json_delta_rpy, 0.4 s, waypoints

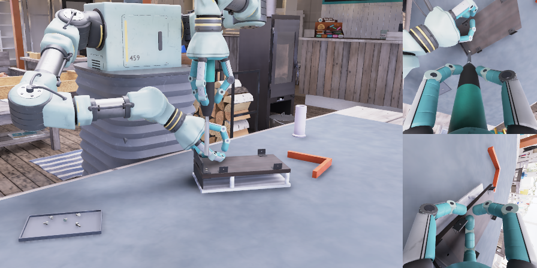R 478 23 53, 37 71 -60, 80 9 60, 13, tips 0 -15 133, 12 7 133, -13 7 133. L 538 -79 226, 1 0 -100, 42 91 1, 27, tips 0 21 146, 21 -11 146, -18 -10 146. Base. Camera 1268 -629 389, -78 57 -26, 59 81 1

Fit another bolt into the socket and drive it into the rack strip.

{"right": {"position": {"x": -6.0, "y": -17.0, "z": 40.1}, "rotation": {"roll": 0.2, "pitch": 2.3, "yaw": -1.1}, "grip": 0.17, "thumb": {"thumb_x": 0.0, "thumb_y": -1.1, "thumb_z": 0.0}, "index": {"index_x": 1.3, "index_y": 0.6, "index_z": 0.0}, "middle": {"middle_x": -13.8, "middle_y": -2.0, "middle_z": 3.6}}, "left": {"position": {"x": 1.5, "y": 0.5, "z": 1.9}, "grip": 0.09, "thumb": {"thumb_x": 0.0, "thumb_y": -25.7, "thumb_z": -14.4}, "index": {"index_x": -31.2, "index_y": 18.3, "index_z": -20.7}, "middle": {"middle_x": 30.8, "middle_y": 17.0, "middle_z": -21.6}}}
